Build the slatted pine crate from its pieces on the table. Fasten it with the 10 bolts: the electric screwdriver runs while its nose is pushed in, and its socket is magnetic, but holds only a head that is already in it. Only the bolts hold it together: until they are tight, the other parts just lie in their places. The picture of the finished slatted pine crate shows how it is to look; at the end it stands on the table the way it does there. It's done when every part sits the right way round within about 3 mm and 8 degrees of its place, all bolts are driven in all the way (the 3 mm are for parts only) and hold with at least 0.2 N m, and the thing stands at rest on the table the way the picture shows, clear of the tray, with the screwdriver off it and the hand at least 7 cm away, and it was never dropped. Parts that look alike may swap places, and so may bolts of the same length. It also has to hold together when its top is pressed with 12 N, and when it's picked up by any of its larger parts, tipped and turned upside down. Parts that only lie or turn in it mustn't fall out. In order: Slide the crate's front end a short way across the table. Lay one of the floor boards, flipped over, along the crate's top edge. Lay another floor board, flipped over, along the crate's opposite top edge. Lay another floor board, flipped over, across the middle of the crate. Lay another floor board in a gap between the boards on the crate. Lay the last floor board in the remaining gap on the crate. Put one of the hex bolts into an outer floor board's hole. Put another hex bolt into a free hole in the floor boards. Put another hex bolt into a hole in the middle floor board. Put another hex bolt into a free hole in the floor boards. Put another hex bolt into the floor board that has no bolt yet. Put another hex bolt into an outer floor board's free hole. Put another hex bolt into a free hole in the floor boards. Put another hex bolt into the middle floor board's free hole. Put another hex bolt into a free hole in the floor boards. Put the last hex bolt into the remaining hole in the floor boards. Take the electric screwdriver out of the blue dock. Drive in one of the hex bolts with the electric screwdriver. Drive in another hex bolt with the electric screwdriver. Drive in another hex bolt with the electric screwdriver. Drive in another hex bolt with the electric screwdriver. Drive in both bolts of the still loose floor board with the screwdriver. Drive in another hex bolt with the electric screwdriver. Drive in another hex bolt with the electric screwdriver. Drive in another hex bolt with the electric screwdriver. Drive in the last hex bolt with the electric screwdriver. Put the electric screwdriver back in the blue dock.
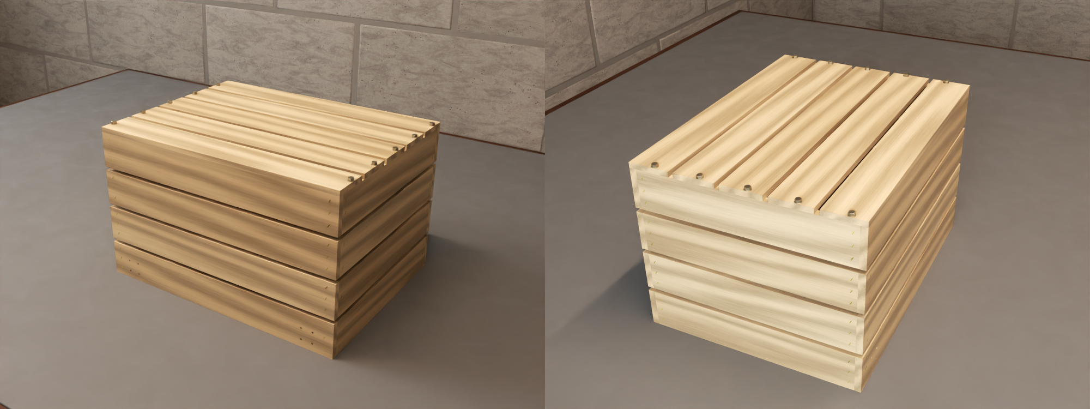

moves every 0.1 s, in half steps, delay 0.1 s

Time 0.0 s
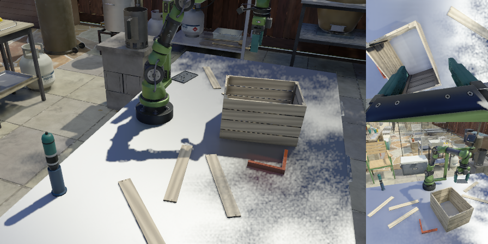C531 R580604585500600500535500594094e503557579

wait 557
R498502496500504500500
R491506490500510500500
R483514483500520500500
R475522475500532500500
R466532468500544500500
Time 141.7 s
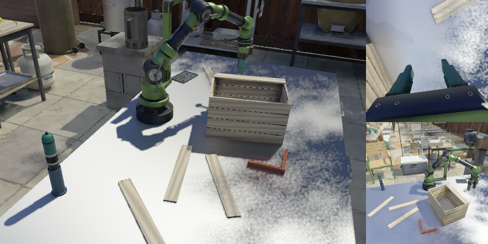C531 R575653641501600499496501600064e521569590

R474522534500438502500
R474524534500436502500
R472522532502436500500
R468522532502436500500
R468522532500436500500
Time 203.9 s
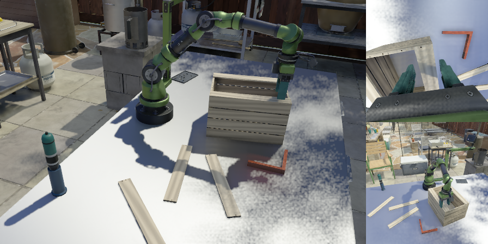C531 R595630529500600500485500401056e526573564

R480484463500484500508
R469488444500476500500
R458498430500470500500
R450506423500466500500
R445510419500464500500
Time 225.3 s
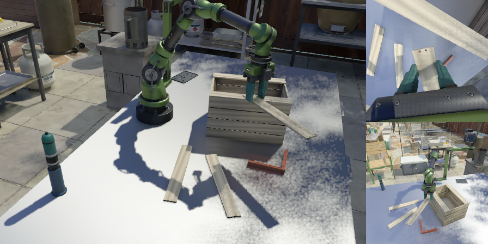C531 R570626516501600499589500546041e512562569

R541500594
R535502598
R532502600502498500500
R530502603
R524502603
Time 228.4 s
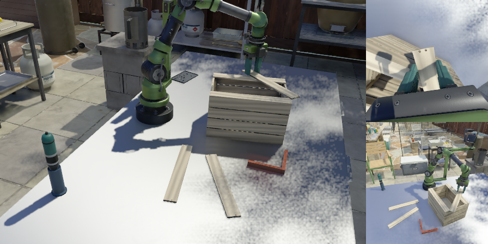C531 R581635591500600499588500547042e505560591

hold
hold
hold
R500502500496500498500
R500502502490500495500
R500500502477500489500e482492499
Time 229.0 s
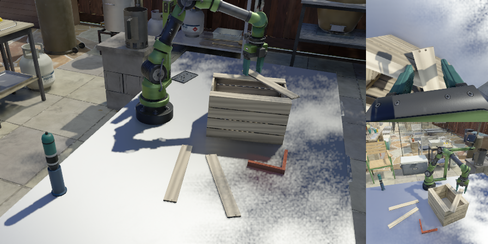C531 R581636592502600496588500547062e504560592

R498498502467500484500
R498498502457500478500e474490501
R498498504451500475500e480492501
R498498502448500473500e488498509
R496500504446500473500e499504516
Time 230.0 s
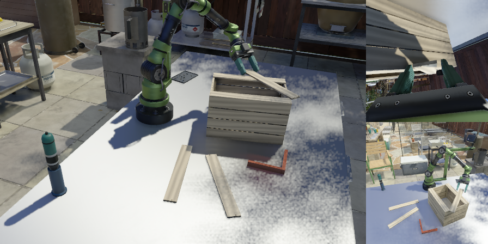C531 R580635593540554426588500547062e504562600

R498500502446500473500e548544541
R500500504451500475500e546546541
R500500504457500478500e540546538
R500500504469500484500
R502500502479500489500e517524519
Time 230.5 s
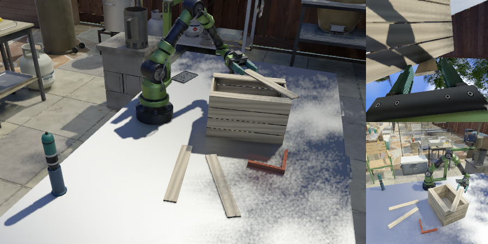C531 R579635594547507412588500547062e515573611

R502498500490500495500
R500498498496500498500
R500500500
hold
hold
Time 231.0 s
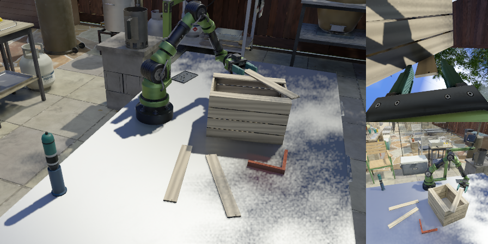C531 R580635594547499412588499547062e516575612

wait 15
R500500500500500500489
hold
R498500500500500500460e504500494
R498500500500500500460
R498498498500500500460
R500498500500500500460
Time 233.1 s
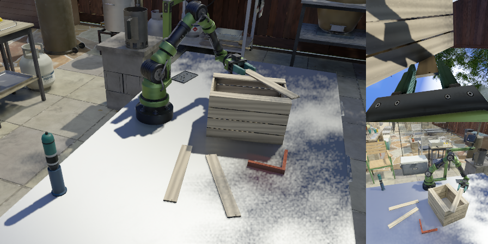C531 R579635594547499412588499547042e517575611

R500500500500500500490
R500500500500500500490
R500500500500500500490
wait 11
R500496500
R502490500498500504500e504496492
R502482500491500515500e503494484
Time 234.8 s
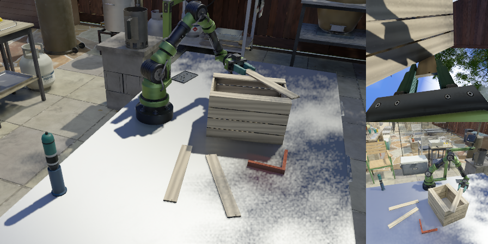C531 R579634594547500412588501547042e517574610

R500476498485500527500e503490480
R500474498476500543500e499488480
R500472500467500560500
R500476500462502572500e490490497
R502482502458502578500e496494494
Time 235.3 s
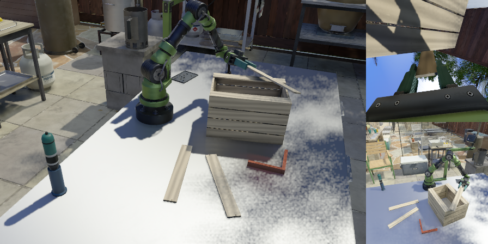C531 R579627594547499412577550540042e515571606

R502490502458500580500
R502492502458500580500e498498496
R500494500456500581500
R500496500456500581500e500498498
R500498502456500583500
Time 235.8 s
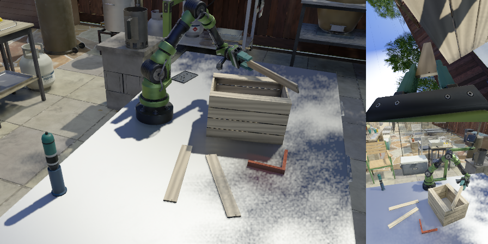C531 R580625594548498412525596512042e515570606

R500500500458502582500e502500496
R498504500458502580500
R500506498456500581500e500502504
R500508498456500583500e504502500
R498512498458500582500
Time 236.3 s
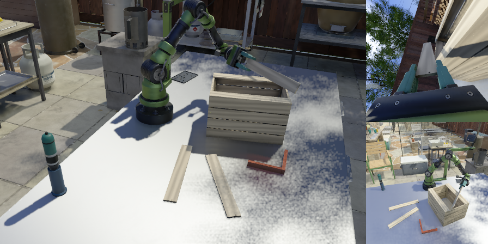C531 R580626594548499412452583472042e515571606

R498516498458500580500e506506502
R498518500458500578500e510508499
R500520500464500570500
R500520502471500558500
R500518502480500541500
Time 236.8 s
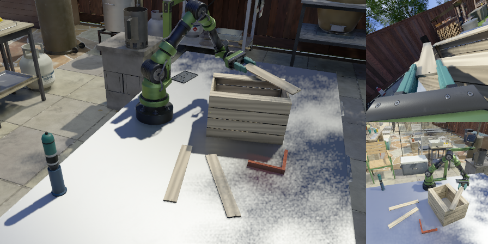C531 R579631594548500412414519452042e517573607

R500516500487500525500
R500514500493500510500
R500512500498500504500
R500510500
R500506500
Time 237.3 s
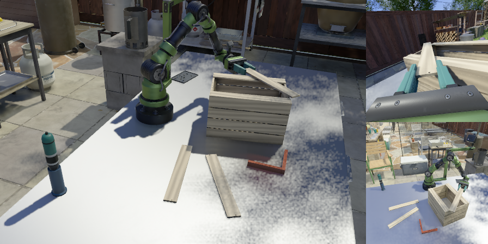C531 R579635594548501412412500452042e518574609

R500504502
hold
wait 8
R500500500500500500520
hold
hold
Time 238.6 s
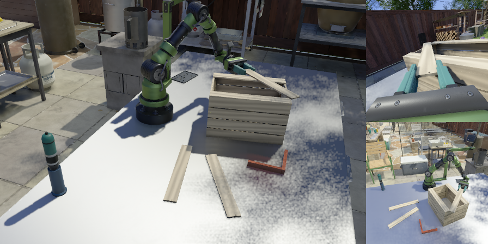C531 R579636595548501412412501452042e518575609

hold
hold
hold
hold
R500500500504500502500
R500498498510500505500
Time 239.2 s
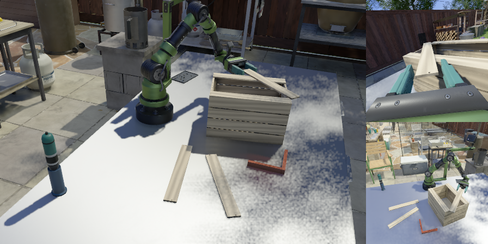C531 R579636595548501412412501452062e518575609

R498496498519500509505
R498494498529500514500
R500492500539500522500
R500486502547500525496
R500482502552500527500
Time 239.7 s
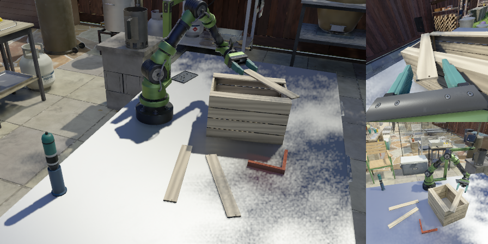C531 R579634594546530416412500452067e513565596

R502480500552500527500
R504476496552500527507
R506474492550502527500
R515476483545502526500
R526480470539502524500e502498460
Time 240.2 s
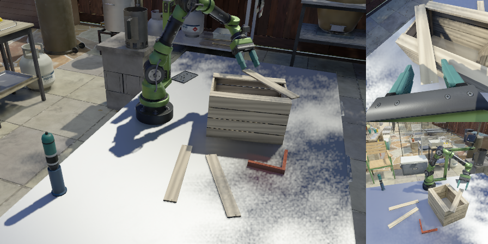C531 R580628593531575441412499453063e504558582

R538484456533502522500
R547488439529502522500
R552492427527502519500
R552496419525502517500
R547496415525502515500
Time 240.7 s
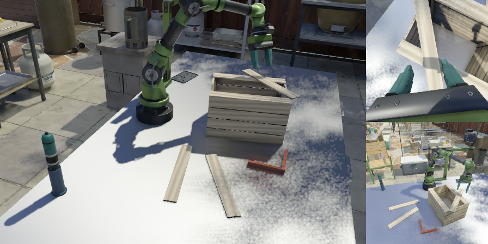C531 R592624579513593466412495454064e513563572

R543496413525500513500
R539496414525500511500
R537494412525500509500
R529496416524500505500
R522502423520500503500
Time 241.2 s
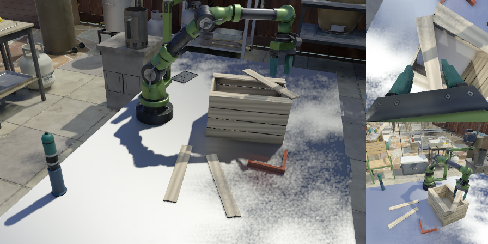C531 R604623555502599489412496453064e526575560

R515508437516500501500
R510514457510500501500
R507516476506500500500
R504514492
R500508498500500500500
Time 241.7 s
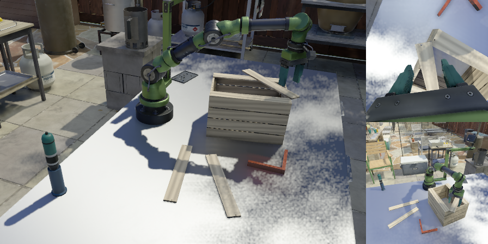C531 R607626543500600500412501453064e531582555

R500504500
hold
hold
hold
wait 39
R500506500
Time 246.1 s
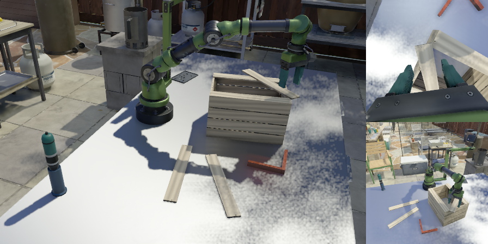C531 R607627543500600500412500453064e531582555

R502514500500500500492
R502522500
R502528498502500502500
R502528500
R502528500
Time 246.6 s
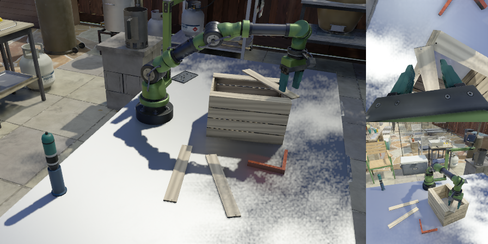C531 R607633543499600501412500453056e531583553

R500520500
R500510500
R500504500
hold
hold
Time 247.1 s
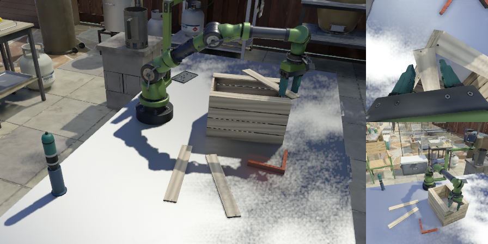C531 R608636543500600501412500453056e531583553

R500500500500500500460
R500500500500500500460
R500500500500500500460
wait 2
R500500500500500500460
R500500500500500500490
R500500500500500500490
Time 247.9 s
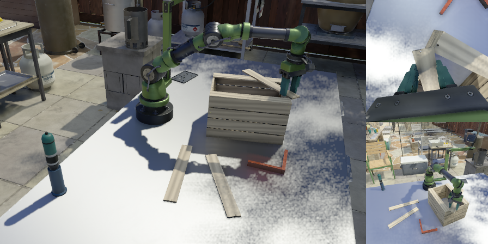C531 R608636543499600501412500453042e531582553

R500500500500500500490
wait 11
R500496500
R500492502
R500486502
R498482500
R498476500
R498472500
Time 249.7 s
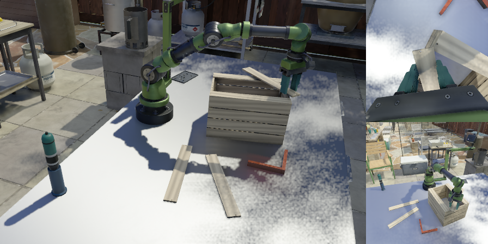C531 R607632543500600501412500453042e531582554

R496478502500502500500
R494486504500508500500
R484490507500518500500
R470488510502530500500
R457490514502542502500
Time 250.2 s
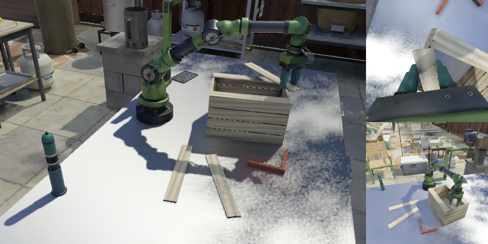C531 R604627544500600501406501465042e527577554

R449494519500552502500e444450501
R443496521500558500500
R441496521500562500500
R439498523500562502500
R439500523500562502500
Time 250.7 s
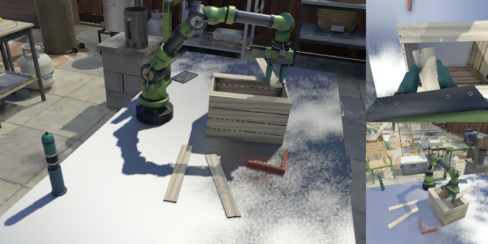C531 R588626549500600501402500518042e511564557

R439498521500562502500
R441498519500562502500
R443500517500562500500
R441502519500562500500
R441500519502562500500
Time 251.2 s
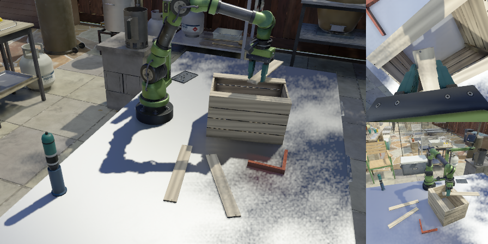C531 R572626554501600500428501570042e496556565

R441498521502562502500
R441498519500562502500
R441500517500560500500
R441500517500560500500
R439502517500560502500
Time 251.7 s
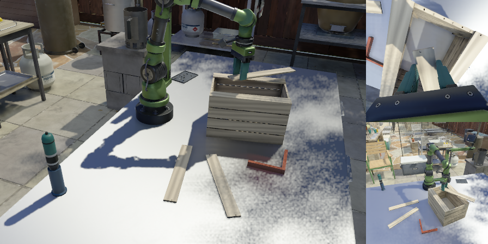C531 R558626559501600500472500596042e481552574

R445510515500554502500
R455518513500546500500
R468522508500532500500
R480522505500520500500
R492520502
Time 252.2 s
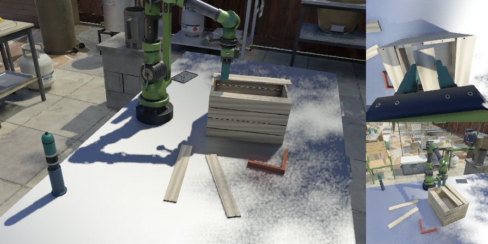C531 R545631562500600500515500599042e472552579

R498516498500502500500
R500508498
hold
R500500500
hold
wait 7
